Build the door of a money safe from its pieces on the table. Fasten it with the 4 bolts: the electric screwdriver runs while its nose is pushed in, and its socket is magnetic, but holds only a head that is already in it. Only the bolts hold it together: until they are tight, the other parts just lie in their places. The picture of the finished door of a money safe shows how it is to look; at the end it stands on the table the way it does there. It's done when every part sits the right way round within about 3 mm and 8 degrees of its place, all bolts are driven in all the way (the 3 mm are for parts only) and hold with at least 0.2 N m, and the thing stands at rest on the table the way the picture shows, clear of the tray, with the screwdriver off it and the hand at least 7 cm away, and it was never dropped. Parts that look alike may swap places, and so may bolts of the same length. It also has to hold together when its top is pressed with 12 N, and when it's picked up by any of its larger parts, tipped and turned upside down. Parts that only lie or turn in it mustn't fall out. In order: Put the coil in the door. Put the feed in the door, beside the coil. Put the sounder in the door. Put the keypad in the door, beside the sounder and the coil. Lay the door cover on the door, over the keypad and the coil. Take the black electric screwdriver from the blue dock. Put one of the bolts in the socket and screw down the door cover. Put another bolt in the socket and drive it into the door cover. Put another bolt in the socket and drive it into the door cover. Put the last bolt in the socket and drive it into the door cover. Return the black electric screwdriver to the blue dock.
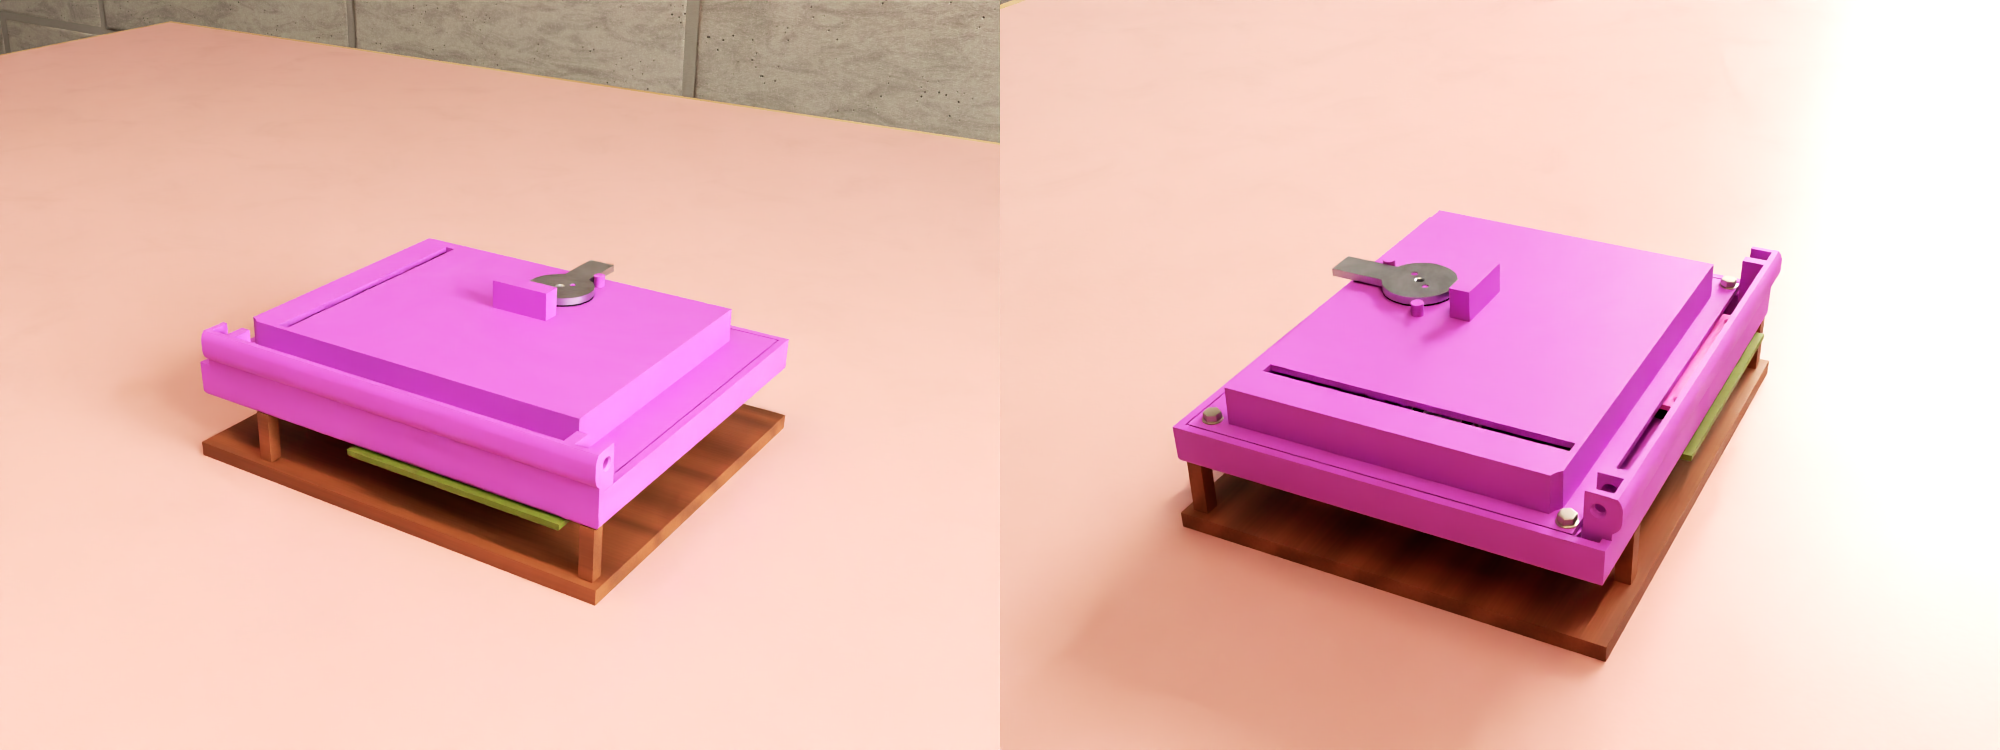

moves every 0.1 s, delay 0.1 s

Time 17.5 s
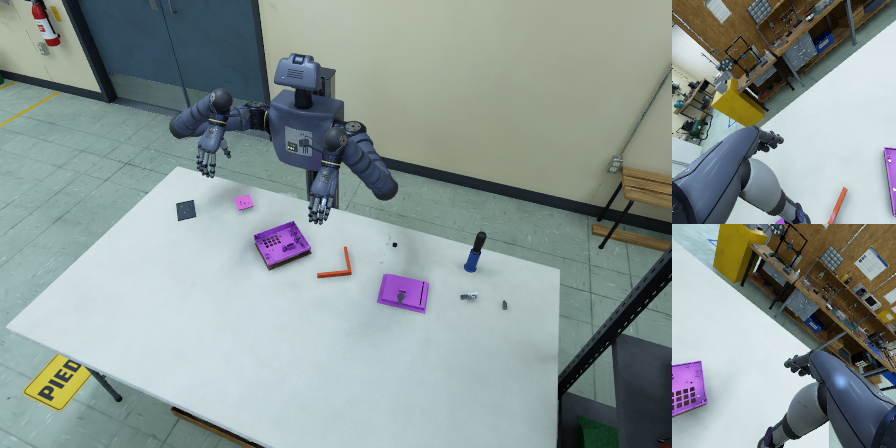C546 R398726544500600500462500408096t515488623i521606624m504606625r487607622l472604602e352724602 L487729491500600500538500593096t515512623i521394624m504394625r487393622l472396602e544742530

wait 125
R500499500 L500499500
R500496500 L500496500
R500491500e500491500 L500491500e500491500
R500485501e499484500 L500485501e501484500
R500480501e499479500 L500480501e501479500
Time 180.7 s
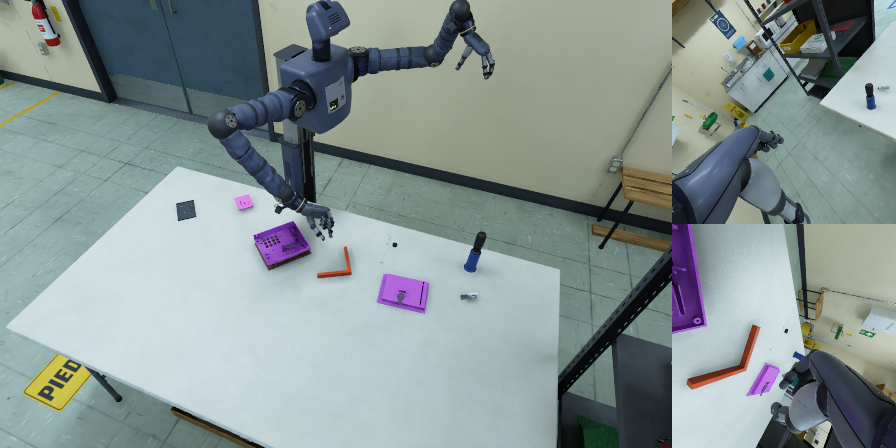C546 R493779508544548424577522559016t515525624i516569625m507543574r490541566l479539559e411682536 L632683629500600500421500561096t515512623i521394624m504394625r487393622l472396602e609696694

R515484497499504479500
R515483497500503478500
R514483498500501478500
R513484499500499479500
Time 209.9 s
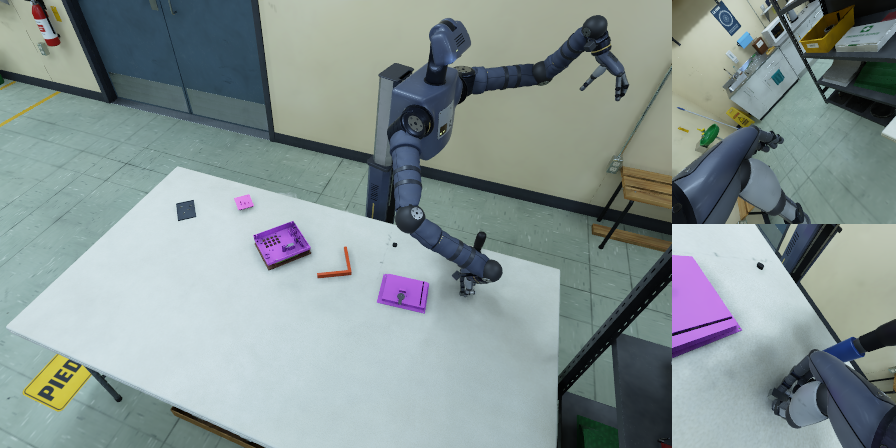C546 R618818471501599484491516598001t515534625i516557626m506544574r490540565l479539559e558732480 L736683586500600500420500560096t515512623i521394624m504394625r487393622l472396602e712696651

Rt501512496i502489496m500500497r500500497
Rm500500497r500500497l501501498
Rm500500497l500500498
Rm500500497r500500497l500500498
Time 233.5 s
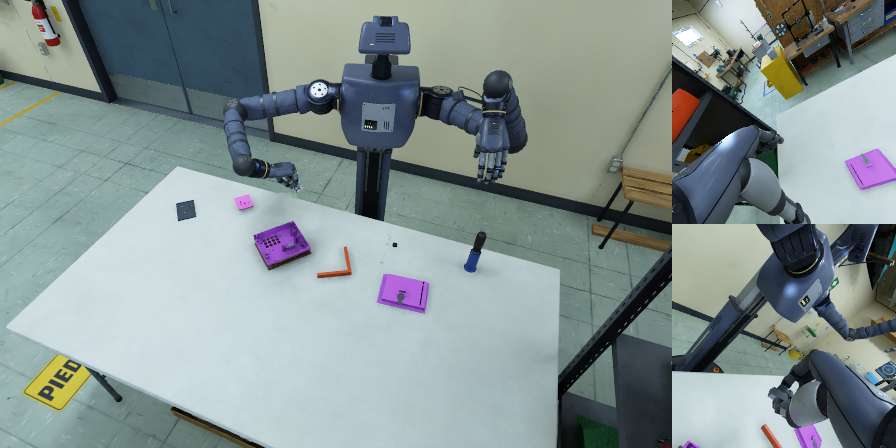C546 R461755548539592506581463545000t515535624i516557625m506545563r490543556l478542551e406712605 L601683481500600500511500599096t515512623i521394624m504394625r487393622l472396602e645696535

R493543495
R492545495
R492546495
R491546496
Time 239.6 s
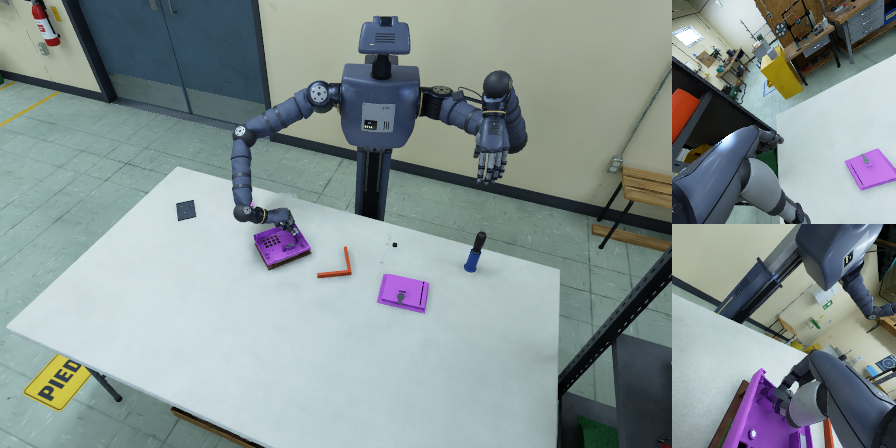C546 R454805543540592501582464544000t515536624i516557625m506545563r490543556l478542551e413731595 L601683481500600500511500599096t515512623i521394624m504394625r487393622l472396602e645696535

R499501499
R499500499499500502500
R500500499497501505500
R501500501496502508500
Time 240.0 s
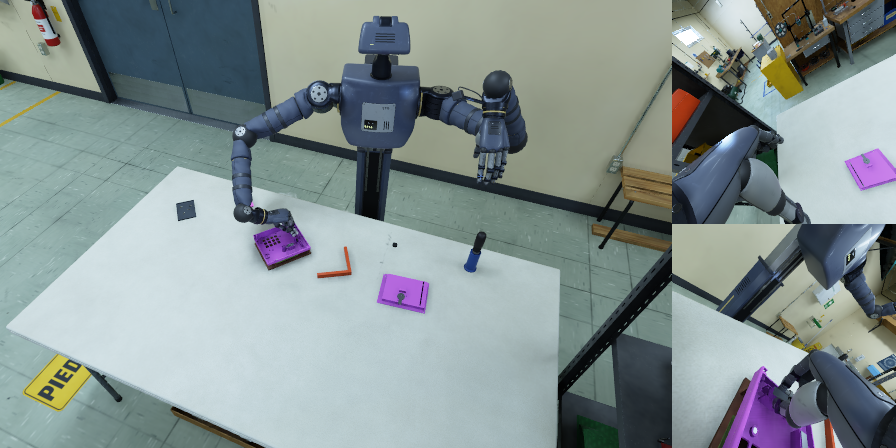C546 R454806543538593500583466544000t515536624i516557625m506545563r490543556l478542551e413731595 L601683481500600500511500599096t515512623i521394624m504394625r487393622l472396602e645696535

R502500502494502511500
R503500503493502513500i501489496
R503500503493502513500
R503500503494502511500
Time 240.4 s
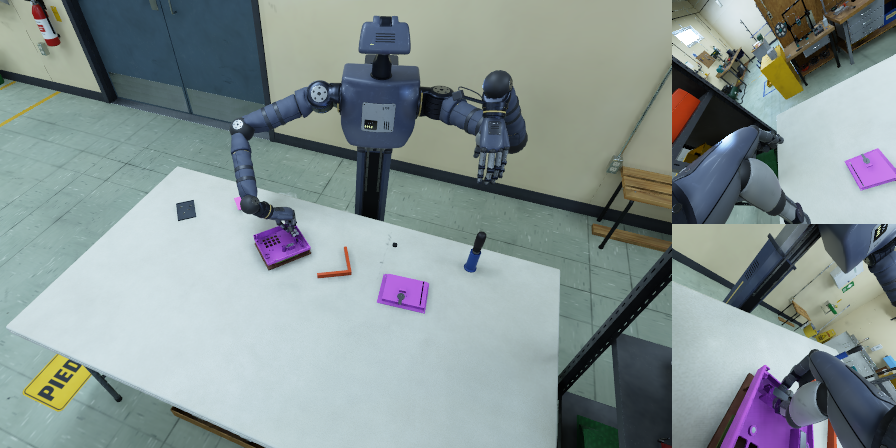C546 R455806543519598489589488544000t515536624i516557625m506545563r490543556l478542551e409725601 L601683481500600500511500599096t515512623i521394624m504394625r487393622l472396602e645696535

R502499502497502506500
R501499501501502503500
R500500500503502501500
R500500500504501500500
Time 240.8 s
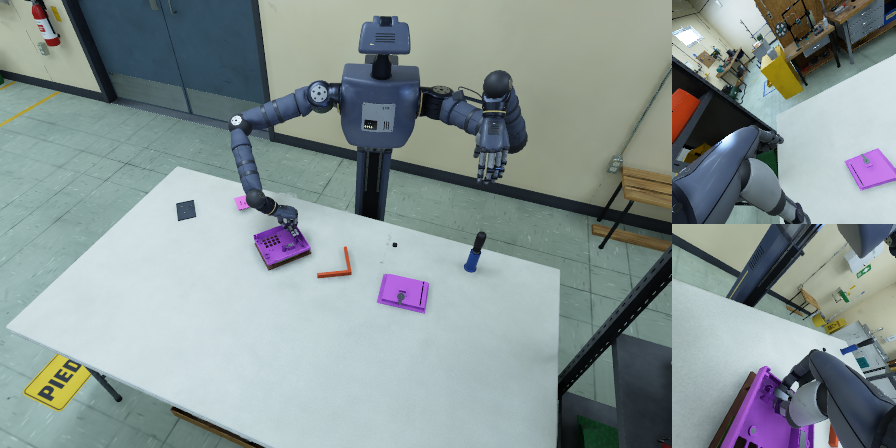C546 R455806544512599488591494541000t515536624i516557625m506545563r490543556l478542551e409724602 L601683481500600500511500599096t515512623i521394624m504394625r487393622l472396602e645696535

R500500500505500501500
R501500499505500502500
R501500499505499503500
R501500499505499503500
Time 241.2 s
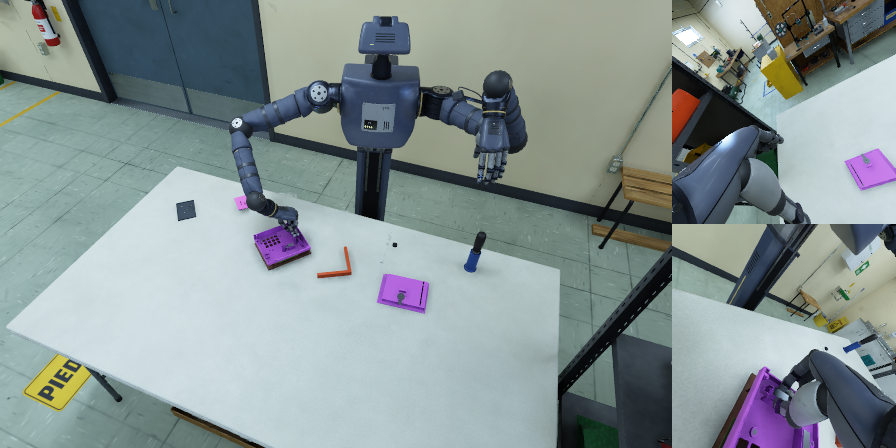C546 R455806544509599496591493541000t515536624i516557625m506545563r490543556l478542551e410725599 L601683481500600500511500599096t515512623i521394624m504394625r487393622l472396602e645696535

R501501499504498502500
R501501499
R501500500499499499500
R500500500498500499500
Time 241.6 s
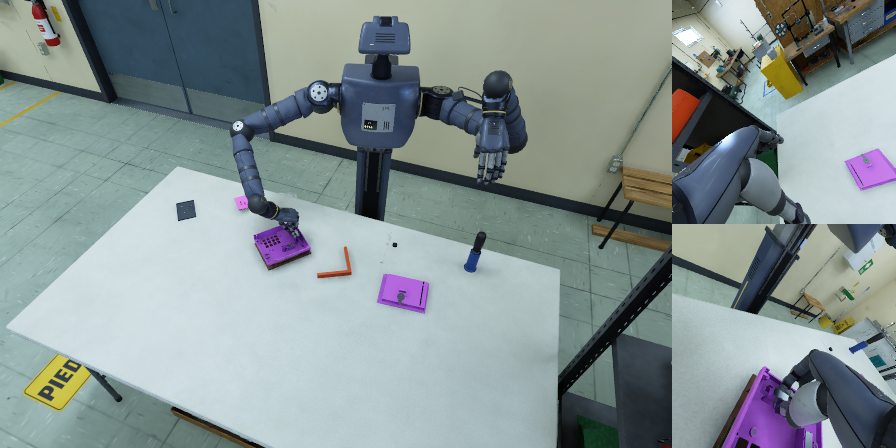C546 R455807543508600499590493542000t515536624i516557625m506545563r490543556l478542551e411726597 L601683481500600500511500599096t515512623i521394624m504394625r487393622l472396602e645696535

R500501501498500499500
R500501501
hold
hold
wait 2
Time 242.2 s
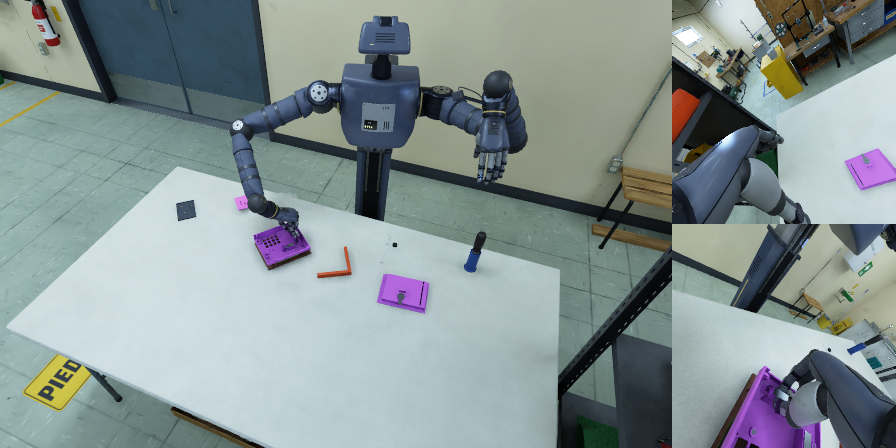C546 R455807543509600497590493543000t515536624i516557625m506545563r490543556l478542551e410726598 L601683481500600500511500599096t515512623i521394624m504394625r487393622l472396602e645696535

R500501500
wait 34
Rt502511497
Rt501506498i501494498
Rt500501500i500499500
Rt500499500i500501500
Rt500498500i500503500
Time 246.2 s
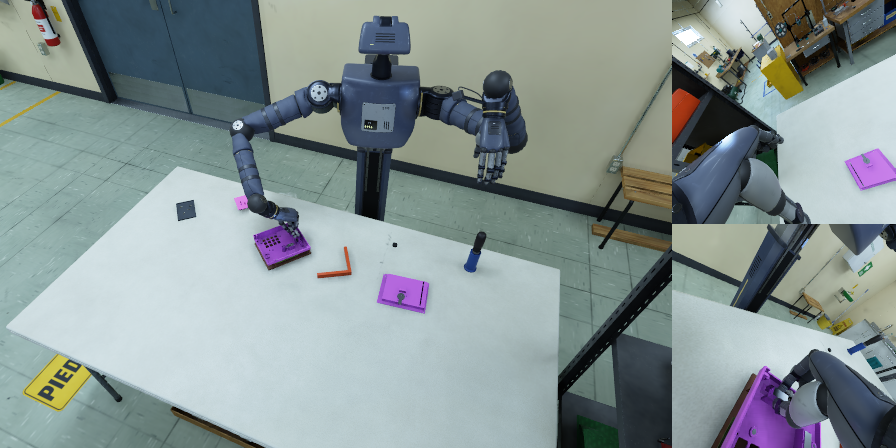C546 R455807543509600497590493543001t515535624i516557625m506545563r490543556l478542551e410726598 L601683481500600500511500599096t515512623i521394624m504394625r487393622l472396602e645696535

Rt500497500i499504500
Ri499504500
Ri499504500
Ri499503500m500499505r500499502l500499501
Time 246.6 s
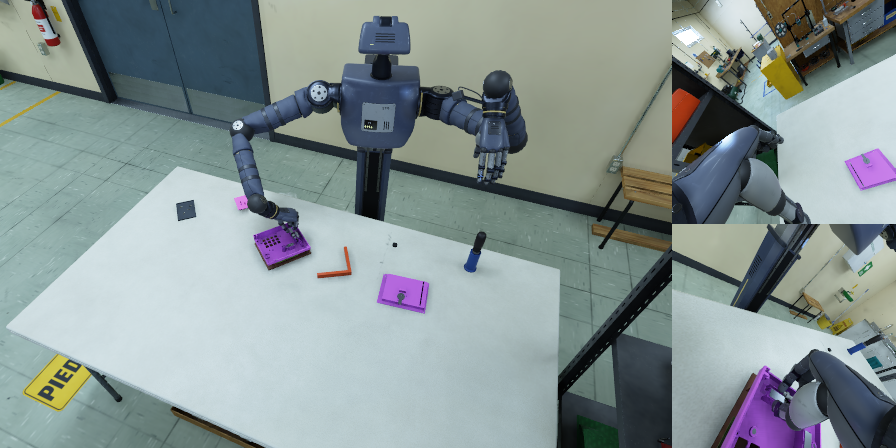C546 R455807543509600497590493543007t515531624i515561625m506545563r490543555l479542551e410726598 L601683481500600500511500599096t515512623i521394624m504394625r487393622l472396602e645696535

Ri500502500m500499506r500498506l500498505
Rm500500506r500499504l500498505
Rt500499500m500501504r500499506l500498505
Rm500500502r500499505l500500504
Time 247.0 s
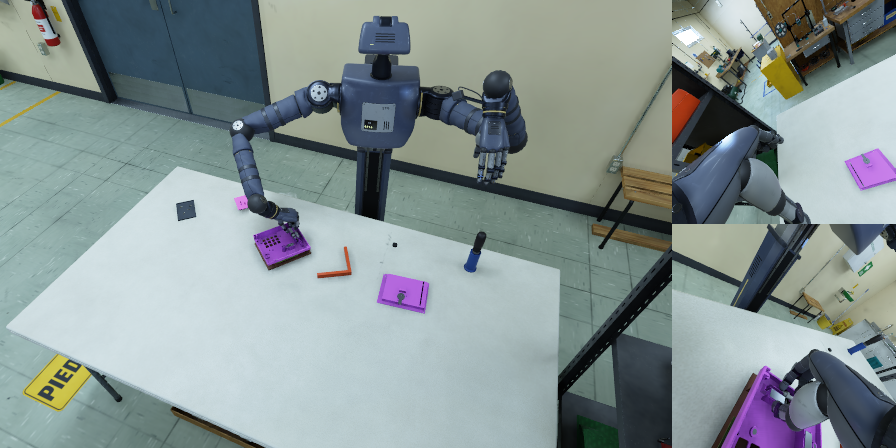C546 R455807543509600497590493543008t515531624i515563625m506544568r490541560l479540555e410726598 L601683481500600500511500599096t515512623i521394624m504394625r487393622l472396602e645696535

Rm500500502r500499505l500500503
Rm500500502
Rm500500502
hold
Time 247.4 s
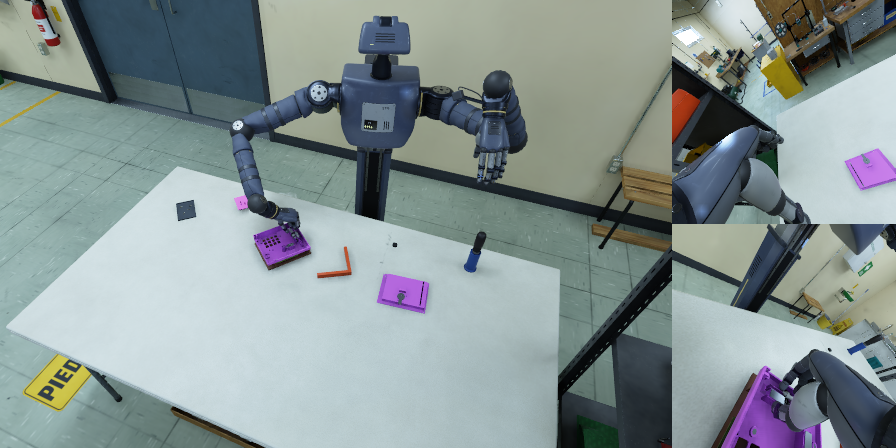C546 R455807543509600497590493543008t515530624i515563625m506544573r490540566l479539559e410726598 L601683481500600500511500599096t515512623i521394624m504394625r487393622l472396602e645696535

Rm500499501
Rm500499501
hold
Rm500500501
Rm500500501
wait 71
R500498500
R500491500
R500484500
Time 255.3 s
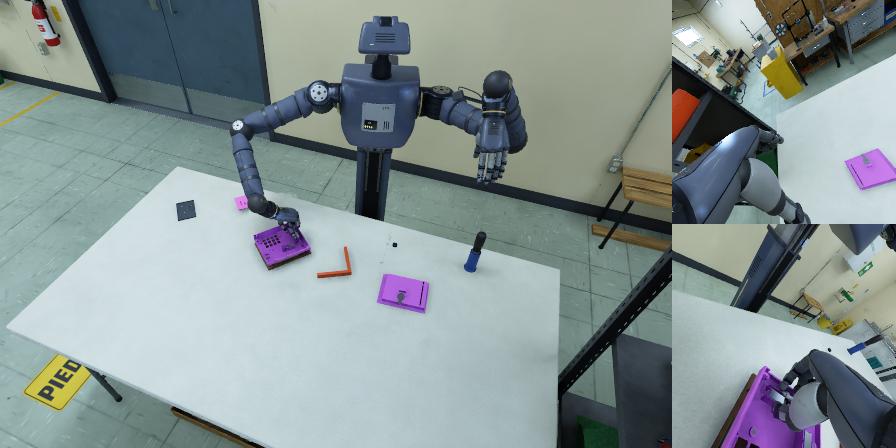C546 R455806543509600497590493543008t515530624i515563625m506544574r490540566l479539559e410726598 L601683481500600500511500599096t515512623i521394624m504394625r487393622l472396602e645696535

R500477500
R500475500
R500479501
R501486501
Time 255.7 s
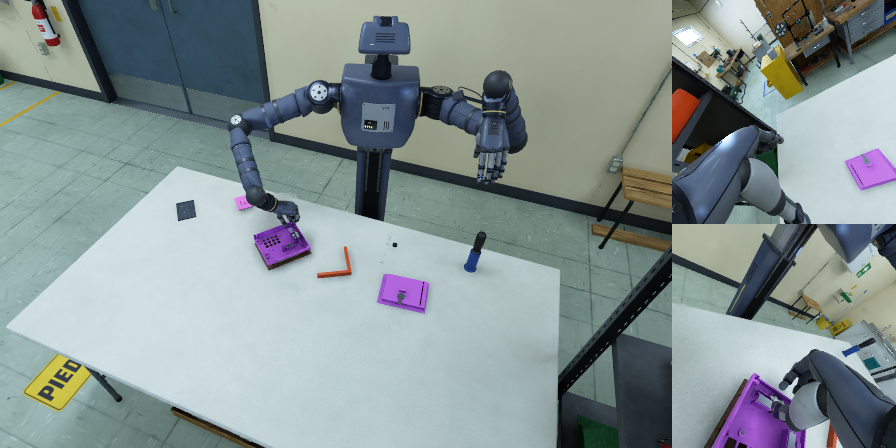C546 R455796543509600497590493543008t515530624i515563625m506544574r490540566l479539559e408721600 L601683481500600500511500599096t515512623i521394624m504394625r487393622l472396602e645696535

R501493500
R500498500
hold
R500500500
hold
Rt500499500i499502500
Rt500491502i499511502
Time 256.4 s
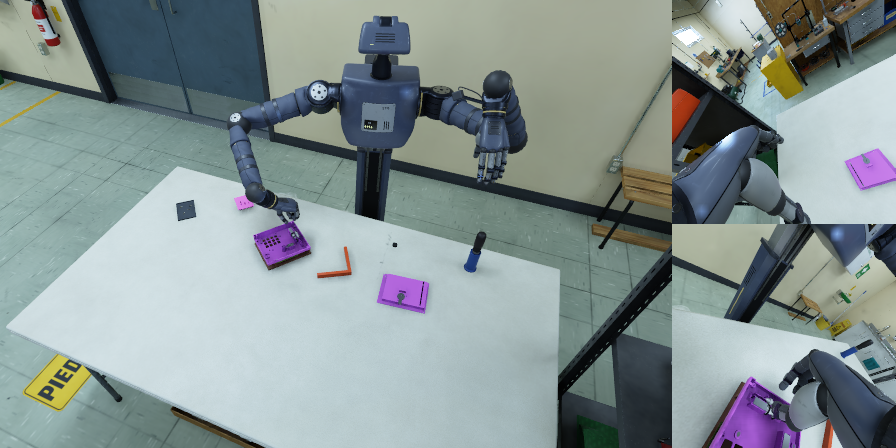C546 R455794543509600497590493543008t515530624i515564625m506544574r490540566l479539559e408721600 L601683481500600500511500599096t515512623i521394624m504394625r487393622l472396602e645696535

Rt500477502i499526502
Rt500465500i499533499
Rt501467497i501529496
hold
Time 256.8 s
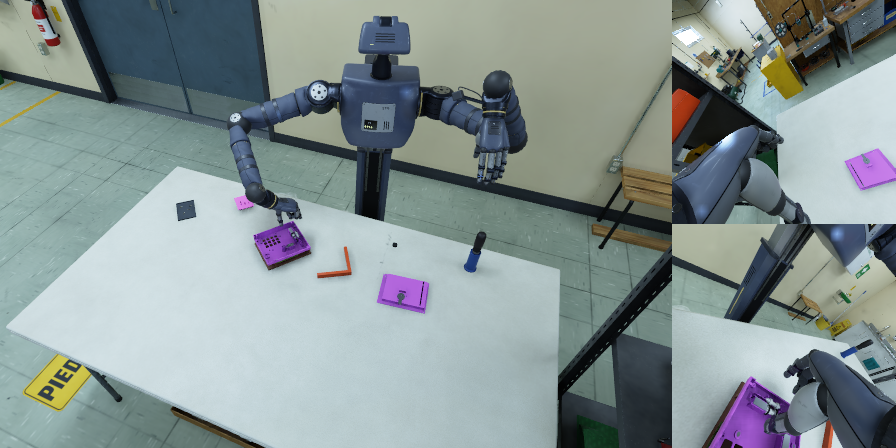C546 R455794543509600497590493543052t515502626i514594626m506544574r490540566l479539559e408721600 L601683481500600500511500599096t515512623i521394624m504394625r487393622l472396602e645696535

hold
hold
hold
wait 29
R502500500
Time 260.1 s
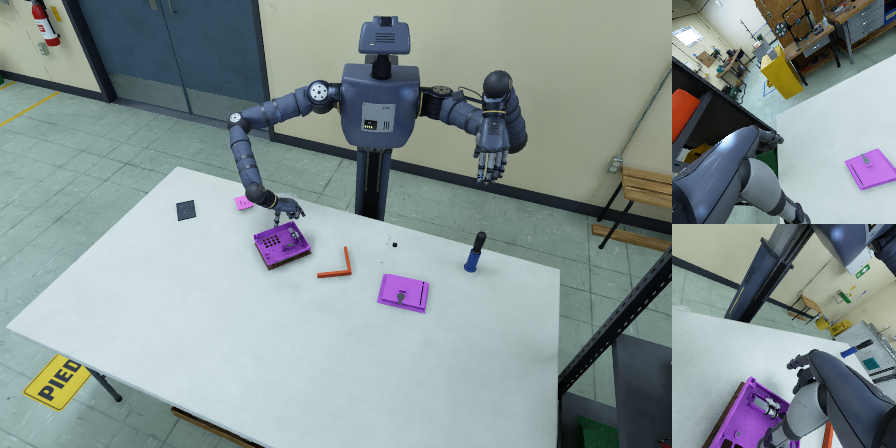C546 R455794543509600497590493543072t515488623i515605624m506544574r490540566l479539559e408721600 L601683481500600500511500599096t515512623i521394624m504394625r487393622l472396602e645696535

R510501498499501500500e500498497
R519503496498502500500
R529504494498503501500
R535505492498503501500t500505502i500489502
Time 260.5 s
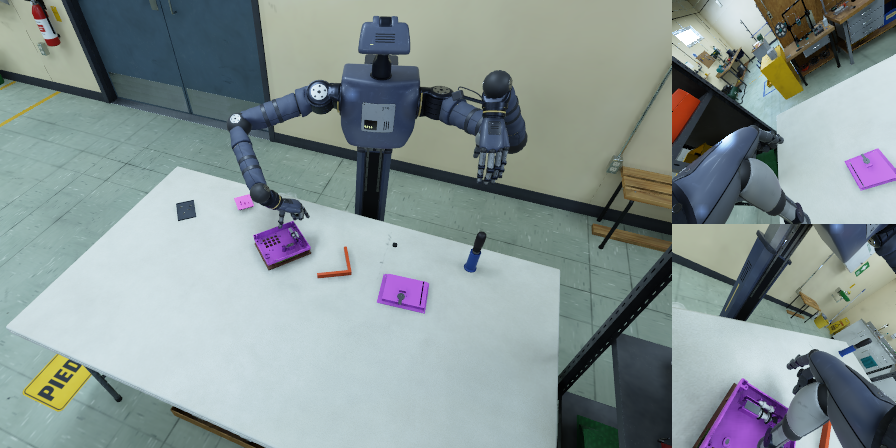C546 R461795542509599495591494541072t515488623i515605624m506544574r490540566l479539559e408721599 L601683481500600500511500599096t515512623i521394624m504394625r487393622l472396602e645696535

R534505492498503501500t500512501i500482497
R531505493499503500500i500484495
R533505492499503500500t500511500i500487486
R536505491498503500500i501489486
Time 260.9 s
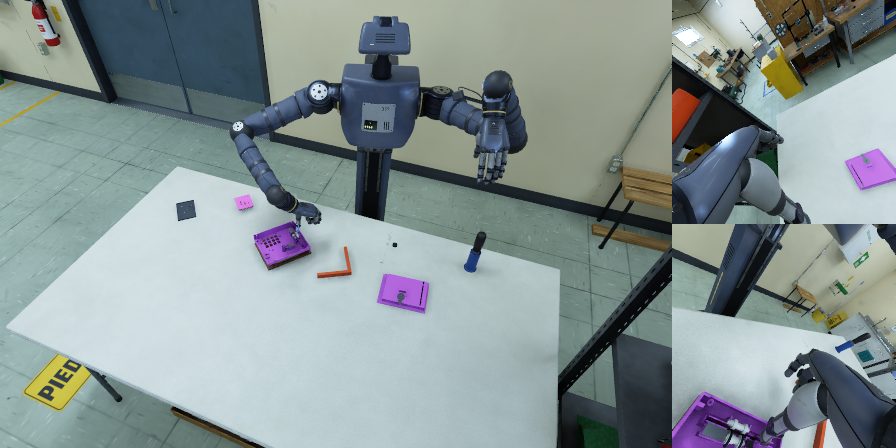C546 R476797538507599493593496537050t515499626i515586620m506544574r490540566l479539559e411725593 L601683481500600500511500599096t515512623i521394624m504394625r487393622l472396602e645696535

R535505492498503499500t499504497i501489490
R532505494499503499500t500507493i501490496
R531506494499503499500t501512484i501497499
R531507493499503498500t501510485i501497500
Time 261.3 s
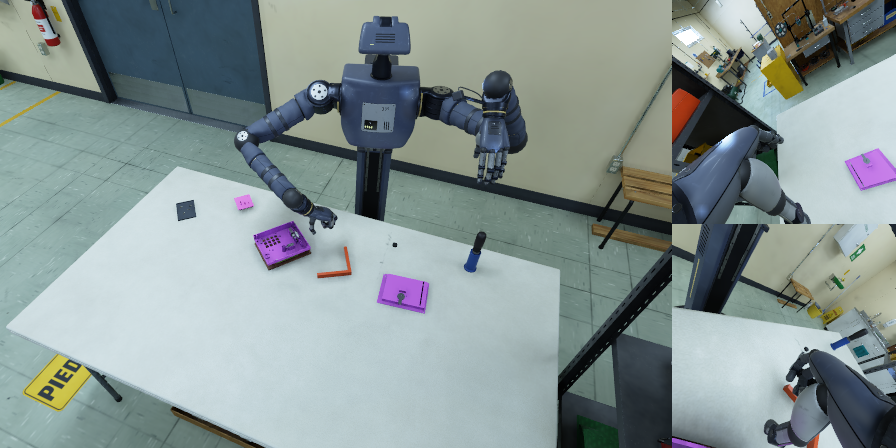C546 R491800535507599491594496533034t516509620i517572608m506544574r490540566l479539559e416731586 L601683481500600500511500599096t515512623i521394624m504394625r487393622l472396602e645696535

R534507494500503497500t500509489i500498500
R536507494500503497500t501509496
R533506494500503497500t500501499i500497499
R530506494500503497500t500501499i501496498m500500498r500501498l500500498
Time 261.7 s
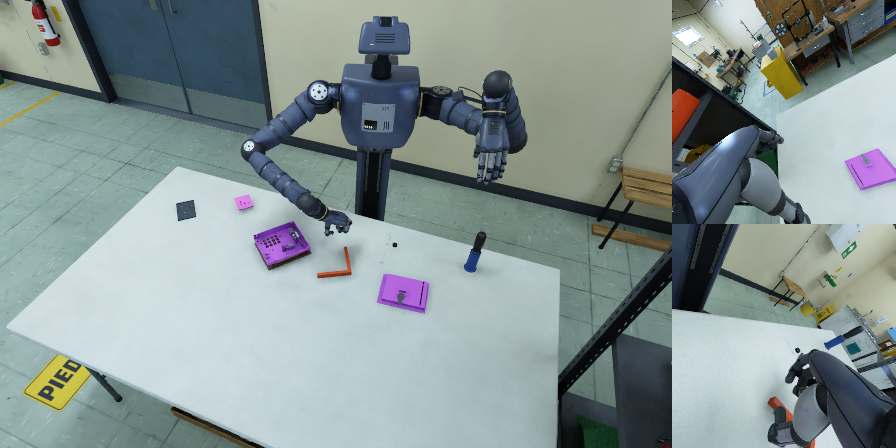C546 R506803531511599490596493528020t517521607i517569608m506544574r490540566l479539559e422737579 L601683481500600500511500599096t515512623i521394624m504394625r487393622l472396602e645696535

R533506493500504495500t500502499i501494498m500500497r500500497l501500497
R536506493500504494500t500504499m500500497r500500497
R534506493500504495500t500504499m500500497r500500497l501501497
R531507493501503495500t500501501i499505502m500500502r500500502l500500502
